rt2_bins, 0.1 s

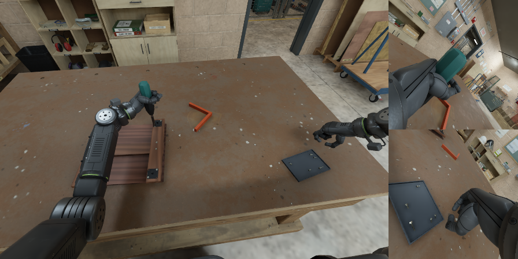R 458 -532 70, 0 0 -100, 77 64 0, 4, tips 14 27 91, 15 51 92, 5 36 62, -8 34 55, -18 32 50. L 659 46 196, 0 -100 0, -100 0 -7, 0, tips 12 -38 97, 18 -22 93, 6 -33 64, -8 -32 63, -19 -31 62. Base. Camera 130 -12 599, 65 -8 -76, -12 -99 0

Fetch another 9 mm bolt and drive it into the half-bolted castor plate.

0 128 128 128 128 128 128 244 128 128 128 128 128 128 128 128 128 128 128 128 128 128 128 128 128 128 128 128 128 255 128 128 128 128 128 128 128 128 128 128 128 128 128 128 128 128 128 128
